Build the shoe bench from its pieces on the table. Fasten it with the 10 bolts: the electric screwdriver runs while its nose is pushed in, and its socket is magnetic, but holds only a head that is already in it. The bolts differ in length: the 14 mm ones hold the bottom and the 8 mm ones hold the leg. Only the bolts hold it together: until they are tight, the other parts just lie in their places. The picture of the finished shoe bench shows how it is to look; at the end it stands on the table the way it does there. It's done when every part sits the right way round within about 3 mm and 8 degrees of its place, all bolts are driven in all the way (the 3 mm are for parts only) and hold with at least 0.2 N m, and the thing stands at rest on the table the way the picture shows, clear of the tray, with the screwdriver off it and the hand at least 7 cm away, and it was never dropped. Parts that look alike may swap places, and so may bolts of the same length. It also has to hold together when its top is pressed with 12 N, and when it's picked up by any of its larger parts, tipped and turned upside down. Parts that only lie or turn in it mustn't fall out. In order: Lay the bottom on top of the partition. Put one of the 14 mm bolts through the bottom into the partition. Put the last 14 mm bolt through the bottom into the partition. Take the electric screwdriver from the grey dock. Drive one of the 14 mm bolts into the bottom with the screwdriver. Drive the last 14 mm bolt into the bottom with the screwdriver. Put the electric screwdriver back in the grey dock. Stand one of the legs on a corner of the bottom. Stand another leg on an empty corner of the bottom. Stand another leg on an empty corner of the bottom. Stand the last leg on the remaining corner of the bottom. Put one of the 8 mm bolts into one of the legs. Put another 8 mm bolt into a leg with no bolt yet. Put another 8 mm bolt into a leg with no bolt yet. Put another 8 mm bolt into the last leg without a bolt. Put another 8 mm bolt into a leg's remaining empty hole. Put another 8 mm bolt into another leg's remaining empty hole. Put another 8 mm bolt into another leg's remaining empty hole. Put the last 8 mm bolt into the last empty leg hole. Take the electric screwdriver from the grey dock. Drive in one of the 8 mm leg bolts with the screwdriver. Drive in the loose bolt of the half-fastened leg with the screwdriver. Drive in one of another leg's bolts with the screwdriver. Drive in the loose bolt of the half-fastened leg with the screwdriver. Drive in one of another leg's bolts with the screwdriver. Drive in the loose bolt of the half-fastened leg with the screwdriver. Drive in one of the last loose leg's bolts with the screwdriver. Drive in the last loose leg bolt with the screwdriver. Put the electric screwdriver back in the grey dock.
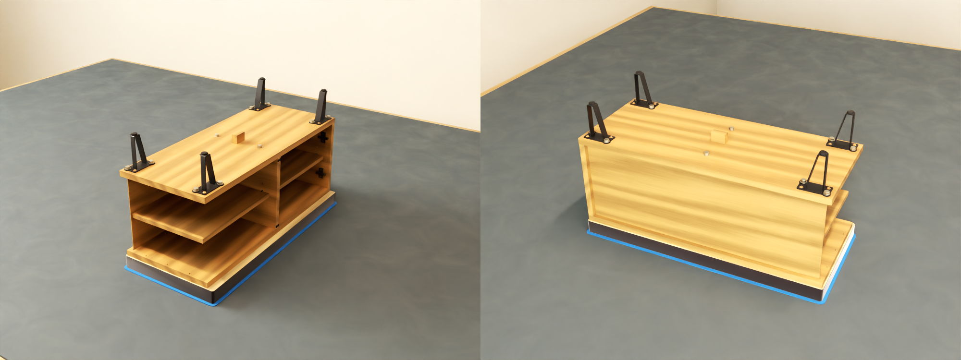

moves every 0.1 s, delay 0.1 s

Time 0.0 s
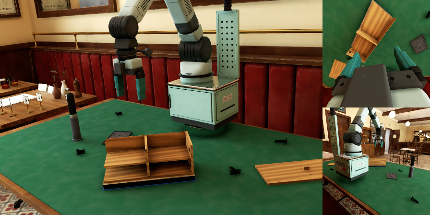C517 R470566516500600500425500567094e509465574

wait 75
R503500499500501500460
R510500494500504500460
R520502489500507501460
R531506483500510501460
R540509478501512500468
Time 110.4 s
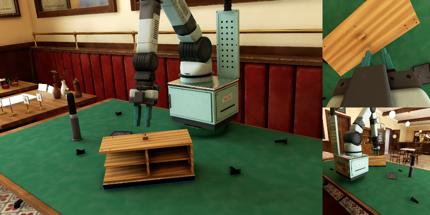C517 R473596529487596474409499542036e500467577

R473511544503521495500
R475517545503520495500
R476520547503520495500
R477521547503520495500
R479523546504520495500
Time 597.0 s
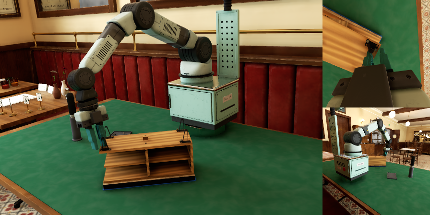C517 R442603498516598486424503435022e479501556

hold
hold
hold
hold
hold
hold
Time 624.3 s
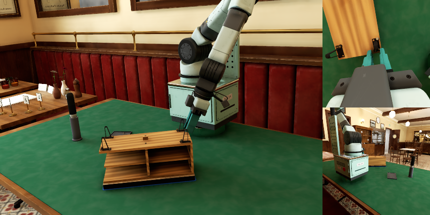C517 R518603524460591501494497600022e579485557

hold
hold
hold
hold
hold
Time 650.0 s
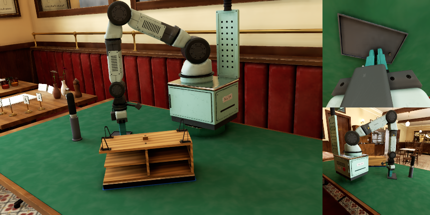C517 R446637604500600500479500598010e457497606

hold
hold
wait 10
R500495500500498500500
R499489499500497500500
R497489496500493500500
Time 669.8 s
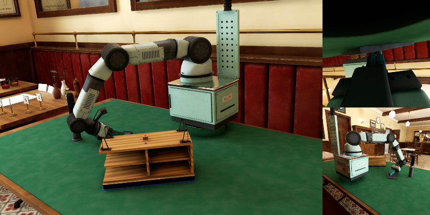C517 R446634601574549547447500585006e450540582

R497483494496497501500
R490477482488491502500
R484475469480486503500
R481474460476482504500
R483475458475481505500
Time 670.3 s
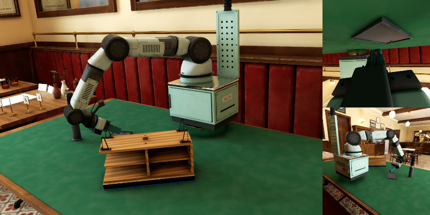C517 R441623591565560546434516573006e453523580

R484475457475480505500
R486476458475480505500
R487476456475478505500
R489477457476478505500
R492478456477478505500
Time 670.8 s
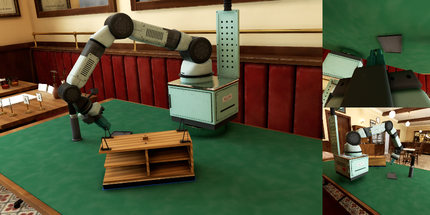C517 R435610567545583533411535530006e460505581

R493478455477478506500
R495480455478478506500
R495480454478477507500
R498482453478476507500
R500484453478477507500
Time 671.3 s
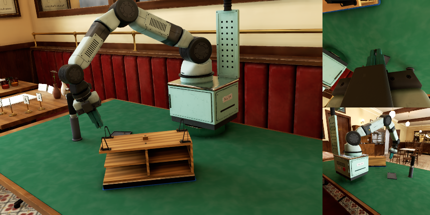C517 R433599543527596511407528476006e465494584

R501487455479478508500
R502489457481479508500
R502492466485483507500
R502496476489488505500
R501498487
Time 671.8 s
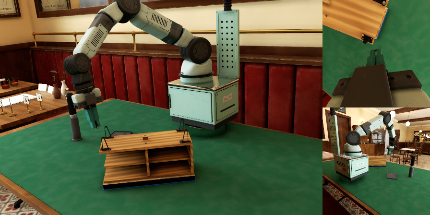C517 R435593522516598486421504438006e465492586

R501500496
R500500500500500500500
hold
hold
hold
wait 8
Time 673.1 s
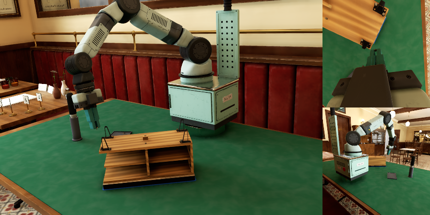C517 R435593520515597483423501436006e465492586

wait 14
R503502502
R507506505
R510510507
R511514507
R509515506
R507514503
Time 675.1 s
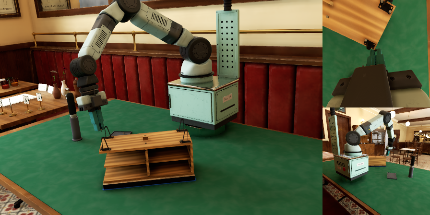C517 R439598523515597483423501436006e465492587

R503510501
R501506500
R500503500
R500502500
R500502500
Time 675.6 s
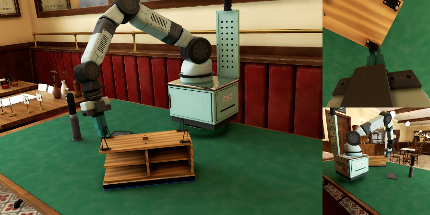C517 R440602523515597483423501436006e464493586

R499502500
R499502500
hold
hold
hold
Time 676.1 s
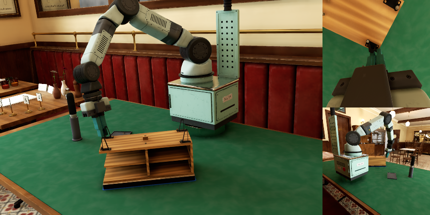C517 R440602523516597483424501436006e464493587

hold
hold
hold
hold
hold
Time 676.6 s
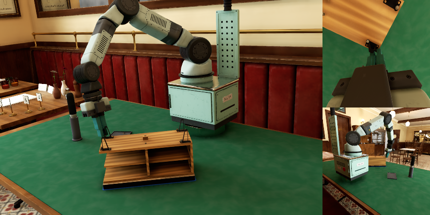C517 R440602523516597483424501436006e464493587

hold
R498502499
R499502499
hold
R501501500
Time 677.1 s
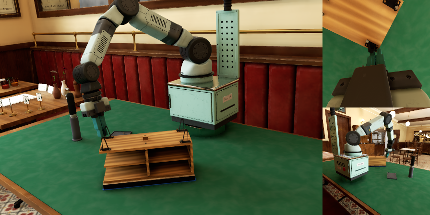C517 R440602523516597483424501436006e464493586

R502501500
hold
R502502501
R501502502
R501501503
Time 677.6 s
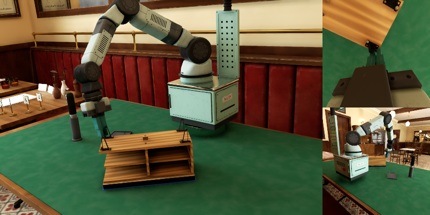C517 R440602523515597483423501436006e464493587

hold
R499501502
R498501501
hold
R498501500
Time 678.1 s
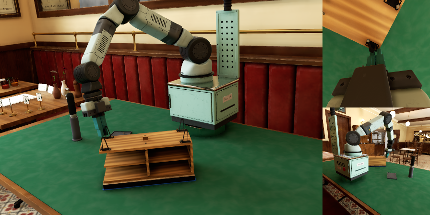C517 R440603524516597483424501436006e464493587

R497501499
hold
R498501499
R499501499
R500501500
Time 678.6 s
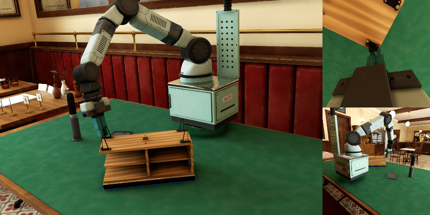C517 R440603524516597484424502435006e464493587

hold
hold
hold
hold
hold
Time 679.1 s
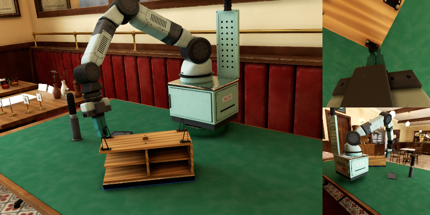C517 R440603524516597483423501436006e464493586

hold
hold
hold
R500500500500500500490
hold
R500501500
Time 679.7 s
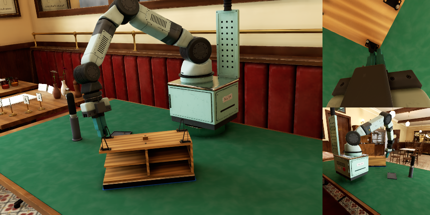C517 R440603524516597483423501436006e464493586

R500502500
R500502500500500500516
hold
hold
hold
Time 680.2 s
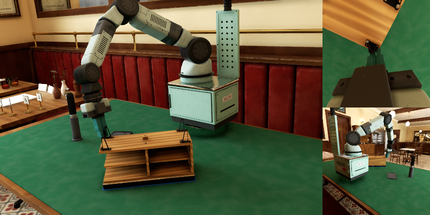C517 R440603524516597483423501436014e464494586

hold
hold
hold
hold
hold
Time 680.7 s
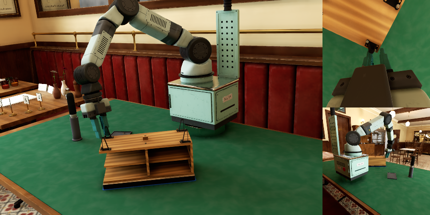C517 R440603524516597483423501436022e464494586

hold
hold
hold
hold
hold
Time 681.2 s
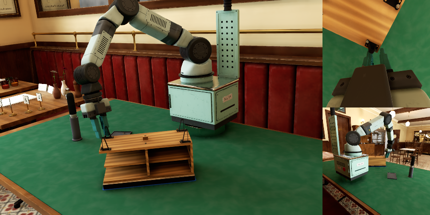C517 R440603524516597483423501436022e464494586

hold
hold
hold
hold
hold
